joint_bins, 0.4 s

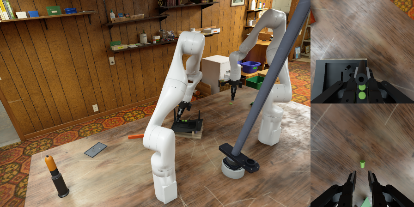R joints -41 41 -26 103 25 42 43, 475 -508 67, 0 0 -100, 66 -75 0, 28. L joints 59 47 15 88 9 47 82, 470 -10 62, 22 22 -95, 69 -72 -1, 15. Camera -446 567 708, 82 -37 -44, -45 -89 -9

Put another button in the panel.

128 128 128 128 128 128 128 83 128 128 128 128 128 128 128 90
